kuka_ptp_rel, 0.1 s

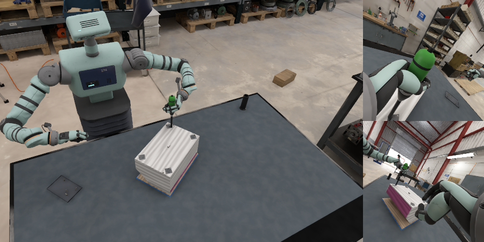R joints 39 54 -14 104 138 -73 -9, 466 -146 298, -10 62 -78, 39 74 54, 4, tips 15 28 90, 15 52 91, 6 37 62. L joints 0 71 9 118 140 -48 40, 417 261 309, -8 -96 -28, -100 7 4, 0, tips 13 -35 103, 17 -39 103, 4 -37 101. Torso joints 248. Base. Camera 1314 -112 1151, -64 34 -69, 42 90 5

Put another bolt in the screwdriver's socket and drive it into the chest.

R: GRIP(4.2)
